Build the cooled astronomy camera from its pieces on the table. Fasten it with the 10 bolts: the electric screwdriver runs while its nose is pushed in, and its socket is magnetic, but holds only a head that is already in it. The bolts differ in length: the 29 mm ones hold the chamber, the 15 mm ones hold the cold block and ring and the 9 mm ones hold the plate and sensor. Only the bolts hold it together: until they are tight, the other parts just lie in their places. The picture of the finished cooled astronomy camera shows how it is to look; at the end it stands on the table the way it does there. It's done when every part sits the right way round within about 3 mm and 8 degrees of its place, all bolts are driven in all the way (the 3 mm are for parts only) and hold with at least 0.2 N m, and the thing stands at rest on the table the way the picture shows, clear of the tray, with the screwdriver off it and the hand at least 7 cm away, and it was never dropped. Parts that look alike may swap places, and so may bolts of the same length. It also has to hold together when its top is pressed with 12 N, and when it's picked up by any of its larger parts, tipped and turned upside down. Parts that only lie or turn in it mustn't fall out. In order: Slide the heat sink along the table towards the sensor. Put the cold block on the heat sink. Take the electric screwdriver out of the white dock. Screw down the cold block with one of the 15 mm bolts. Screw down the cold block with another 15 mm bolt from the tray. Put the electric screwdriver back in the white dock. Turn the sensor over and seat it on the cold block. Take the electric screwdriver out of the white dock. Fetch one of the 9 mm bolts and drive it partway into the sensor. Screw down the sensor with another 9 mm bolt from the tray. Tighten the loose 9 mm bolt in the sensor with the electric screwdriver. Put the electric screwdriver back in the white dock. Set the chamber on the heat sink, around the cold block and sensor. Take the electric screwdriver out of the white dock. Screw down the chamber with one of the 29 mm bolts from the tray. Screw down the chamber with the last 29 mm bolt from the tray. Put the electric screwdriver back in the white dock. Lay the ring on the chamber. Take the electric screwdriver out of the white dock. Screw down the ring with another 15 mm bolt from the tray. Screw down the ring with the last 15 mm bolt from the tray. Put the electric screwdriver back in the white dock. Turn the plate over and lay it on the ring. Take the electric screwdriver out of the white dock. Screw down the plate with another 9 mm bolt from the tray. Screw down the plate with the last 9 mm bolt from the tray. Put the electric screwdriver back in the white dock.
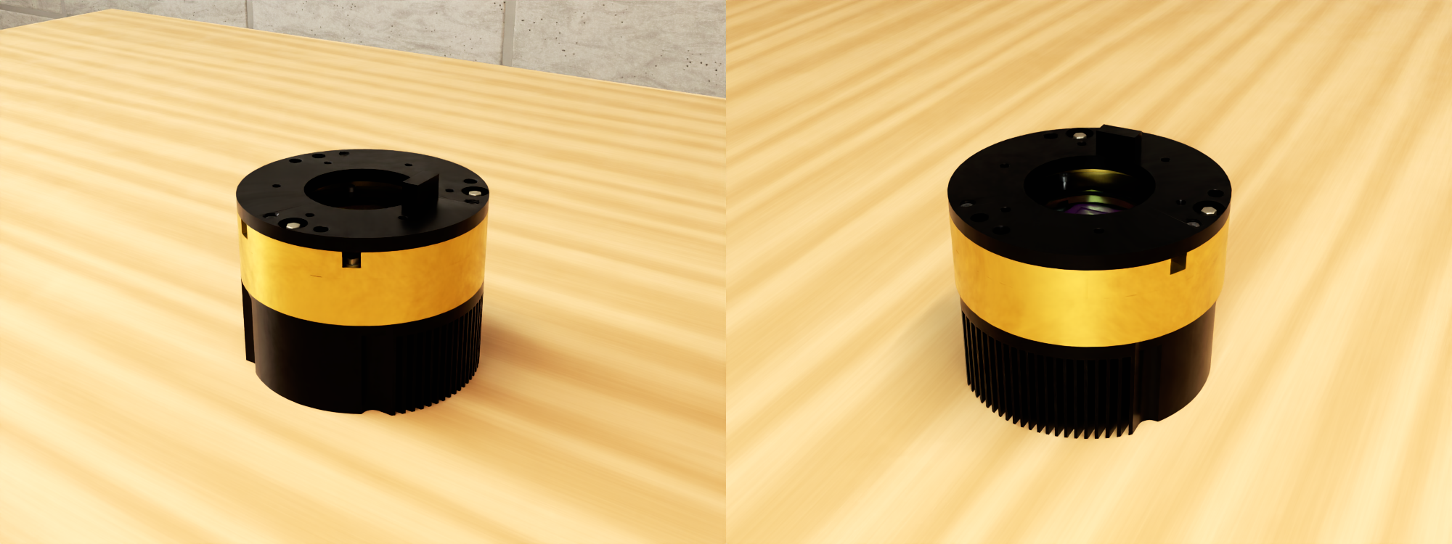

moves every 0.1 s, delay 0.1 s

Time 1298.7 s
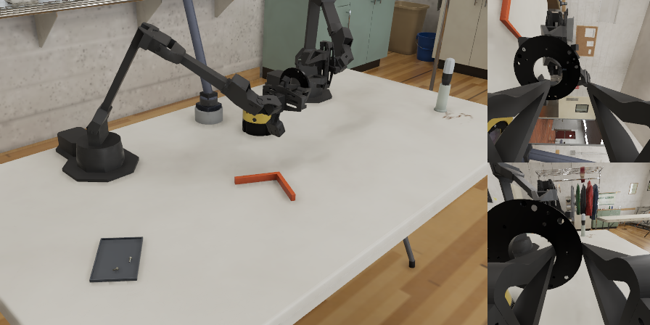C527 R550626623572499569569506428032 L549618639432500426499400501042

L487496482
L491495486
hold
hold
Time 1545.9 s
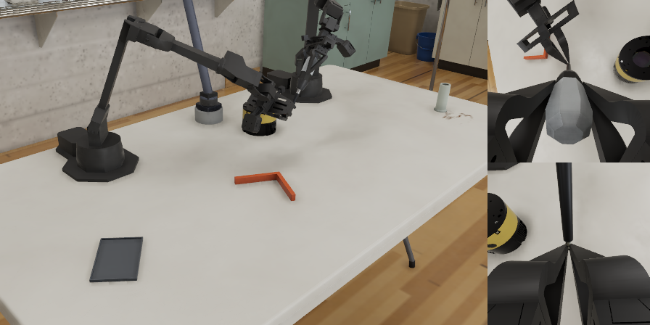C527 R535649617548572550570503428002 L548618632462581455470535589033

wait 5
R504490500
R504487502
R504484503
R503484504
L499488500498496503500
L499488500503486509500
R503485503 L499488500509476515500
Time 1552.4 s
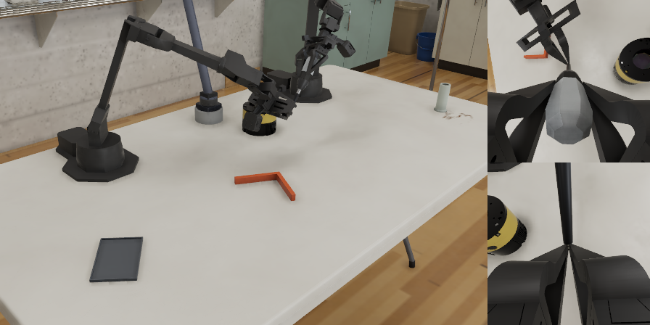C527 R535648617548573549569503428002 L548618632462580455469535588033

hold
hold
hold
hold
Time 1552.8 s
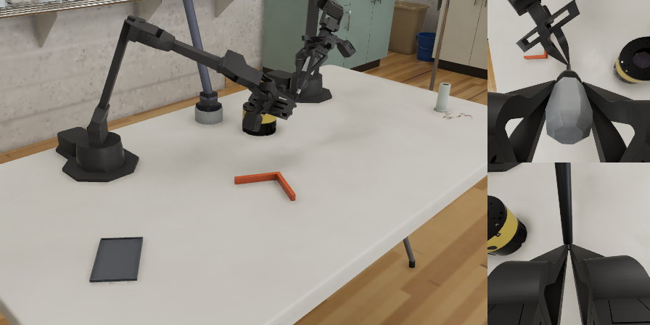C527 R535648617548573549569503428002 L548618632462580455469535588033

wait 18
R503489500
R503488502
R502487503 L498488500498499501500
L498488500500495504500
L498488500501492505500
L499488499500493505500
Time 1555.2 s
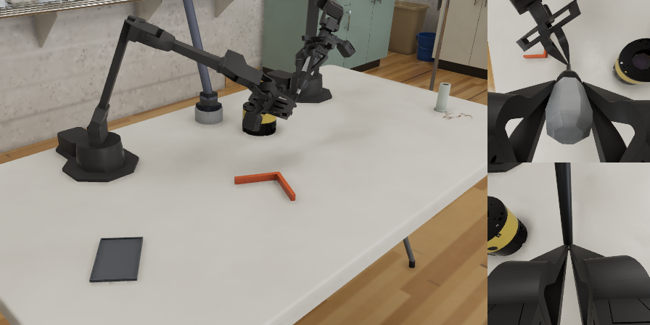C527 R535648617548573550569504428002 L548618632461581455466533588033

hold
hold
hold
hold
hold
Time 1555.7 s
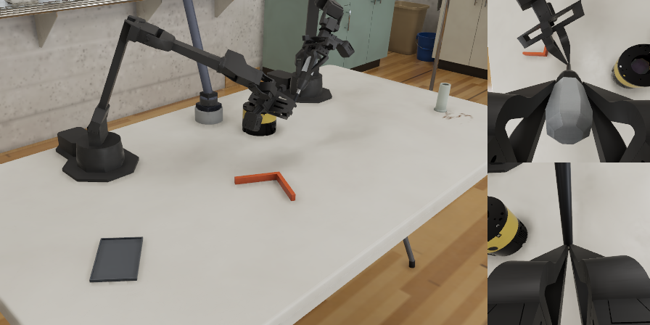C527 R535648617548573550569504428002 L548618632461581455462530587033

hold
hold
hold
hold
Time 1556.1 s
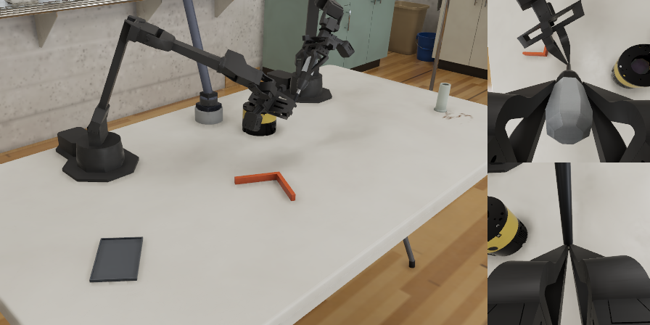C527 R535648617548573550569504428002 L548618632461581455462530587033

hold
hold
hold
hold
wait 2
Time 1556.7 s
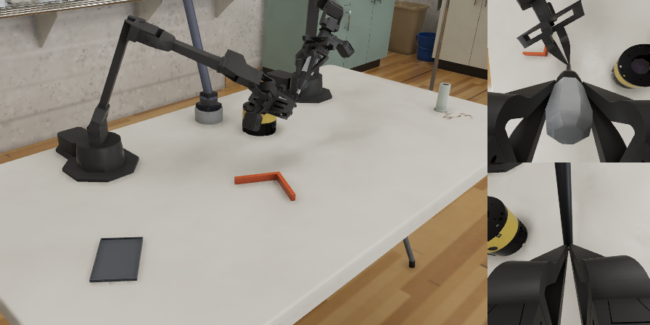C527 R535648617548573550569504428002 L548618632461581455462530587033

hold
hold
hold
hold
L499487499497499501500
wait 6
R503487502
R503487503
L499487499495504498500
L499487499493508496500
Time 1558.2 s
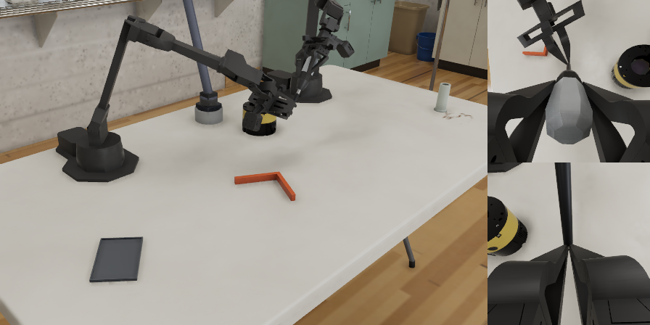C527 R535648617548573549569504428002 L548618632461581455461530587033

R503488502 L499487499492508496500
R503488501500500497515
R503490501
R503491500
